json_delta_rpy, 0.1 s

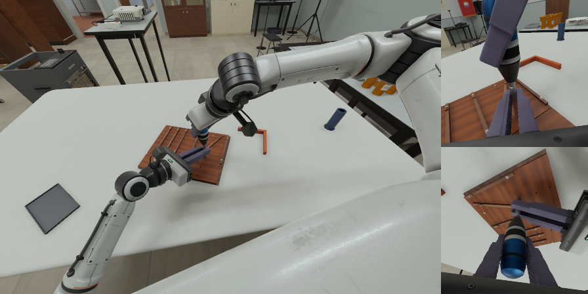R 494 -83 159, 51 21 -84, -39 92 0, 37. L 484 -89 65, 46 -82 -34, -87 -49 -1, 11. Base. Head -20 50. Camera 142 -26 491, 60 -22 -77, -34 -94 0

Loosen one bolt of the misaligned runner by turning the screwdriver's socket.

{"right": {"grip": 0.21}, "left": {"grip": 0.00}}
